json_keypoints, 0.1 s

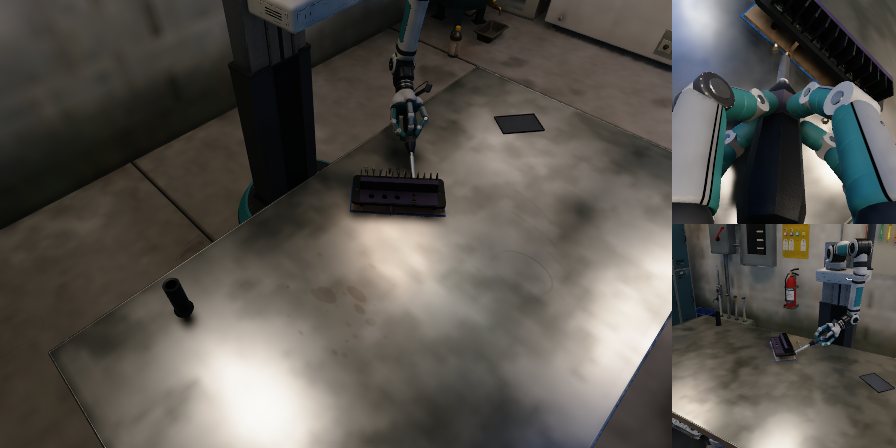R 490 60 76, 65 -61 -45, -76 -59 -28, 26, tips 0 -22 143, 17 -6 143, 8 17 143, -16 17 144, -23 -9 144. Base. Camera 1103 -917 973, -45 47 -76, 73 69 -1
{"arm": {"points": [412.2, 134.0, 130.3, 507.3, 74.0, 82.4, 472.3, 46.7, 69.4], "thumb": [0.0, -21.6, 142.8], "index": [16.5, -5.6, 143.5], "middle": [8.5, 16.8, 142.8], "ring": [-16.0, 16.6, 144.3], "little": [-22.9, -9.1, 144.4]}, "base": [0.0, 0.0, 0.000]}

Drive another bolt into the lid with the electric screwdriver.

{"arm": {"points": [413.4, 132.6, 130.2, 502.8, 68.3, 80.0, 479.0, 49.7, 71.2], "thumb": [-3.0, 2.4, 127.6], "index": [-10.5, 5.3, 122.4], "middle": [-3.6, -10.2, 122.8], "ring": [3.9, -18.4, 112.4], "little": [15.0, 5.9, 112.4]}}
